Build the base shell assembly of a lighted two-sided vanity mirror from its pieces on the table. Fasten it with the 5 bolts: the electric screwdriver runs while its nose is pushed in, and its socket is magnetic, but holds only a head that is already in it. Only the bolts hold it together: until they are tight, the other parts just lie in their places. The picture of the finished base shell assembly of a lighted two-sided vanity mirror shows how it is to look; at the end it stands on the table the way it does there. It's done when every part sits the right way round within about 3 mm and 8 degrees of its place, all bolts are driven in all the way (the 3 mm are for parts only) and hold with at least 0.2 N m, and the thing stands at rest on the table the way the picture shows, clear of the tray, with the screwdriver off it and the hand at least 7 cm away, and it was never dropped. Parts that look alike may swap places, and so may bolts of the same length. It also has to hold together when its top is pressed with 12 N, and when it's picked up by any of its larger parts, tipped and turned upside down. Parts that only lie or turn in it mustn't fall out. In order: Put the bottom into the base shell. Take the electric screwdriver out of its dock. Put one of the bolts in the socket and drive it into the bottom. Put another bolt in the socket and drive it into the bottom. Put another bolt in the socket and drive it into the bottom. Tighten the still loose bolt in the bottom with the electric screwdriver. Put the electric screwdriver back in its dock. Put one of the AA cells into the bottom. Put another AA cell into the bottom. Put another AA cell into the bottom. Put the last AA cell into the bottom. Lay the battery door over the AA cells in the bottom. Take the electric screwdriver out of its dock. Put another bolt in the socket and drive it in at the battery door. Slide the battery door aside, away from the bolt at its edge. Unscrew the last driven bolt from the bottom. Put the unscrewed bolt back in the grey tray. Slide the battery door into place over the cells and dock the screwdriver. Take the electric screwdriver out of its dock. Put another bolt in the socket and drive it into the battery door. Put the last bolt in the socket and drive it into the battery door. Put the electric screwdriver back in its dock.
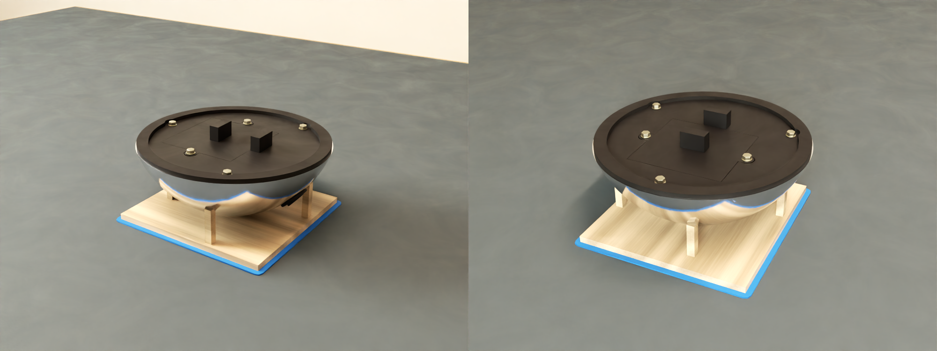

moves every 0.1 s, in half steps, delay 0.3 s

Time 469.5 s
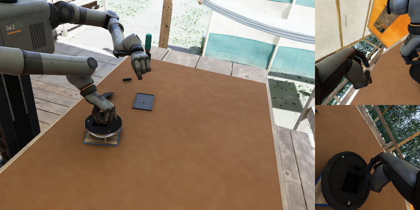C534 R464662444496597475596497471000t518542605i524552606m506544567r487541559e382580403 L491628479529573439483567572001t517466608i525441609m506456575r487460567e441606607

Rt504516490
hold
Rt505517490i499484489r500501500
Ri499484489
R496502499
R494504500t506517489i499484488
R492504501t505513493i499488492
R492504501t505512494i499489493m500500501r500499501
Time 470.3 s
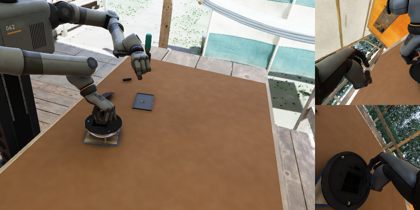C534 R464662444496597475596497471000t515544605i524549607m506545563r486543557e382580403 L491628479529573439483567572001t517466608i525441609m506456575r487460567e441606607

R496504501
R499504503t505510495i499491494m500500502r500499501
R499504504t504508497i499493496m500499502r500499502
R499504504m500499503
R499504504t504507497r500500502
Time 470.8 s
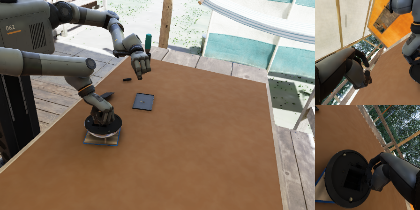C534 R462663445496597475596497471000t514544606i524549608m506545564r487542557e381580403 L491628479529573439483567572001t517466608i525441609m506456575r487460567e441606607

R500508506t504505497i500495497m500500502r500500502
Ri500496497m500500502r500500502
R501510508t504508496i500493496
R499512509t505515492i499487491m500500501
R499514509t506518489i499484488m500500498r500500498
